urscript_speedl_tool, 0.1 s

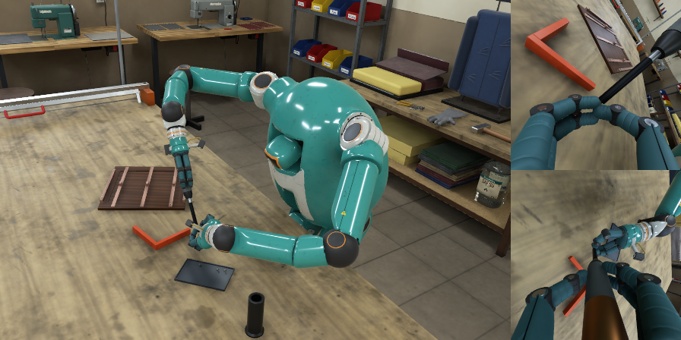R -182 720 1252, 24 79 -56, 15 -61 -78, 19, tips 0 -18 144, 12 16 145, -12 19 146. L -138 842 1178, -40 47 78, 43 -66 62, 0, tips 0 5 129, 12 -3 130, -12 -3 130. Base. Camera 890, 2 47 88, 100 -5 0

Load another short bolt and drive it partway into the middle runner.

speedl(in_tool([-0.004, -0.002, -0.001, -0.12, 0.01, -0.98]), a=5) # right
rq_move(246) # right
set_thumb([0.000, 0.000, 0.000]) # right
set_index([0.000, 0.000, 0.000]) # right
set_middle([0.000, 0.000, 0.000]) # right
speedl(in_tool([0.000, 0.000, 0.000, 0.00, 0.00, 0.00]), a=5) # left
rq_move(255) # left
set_thumb([0.000, 0.000, 0.000]) # left
set_index([0.000, 0.000, 0.000]) # left
set_middle([0.000, 0.000, 0.000]) # left
set_base([0.000, 0.000, 0.00])
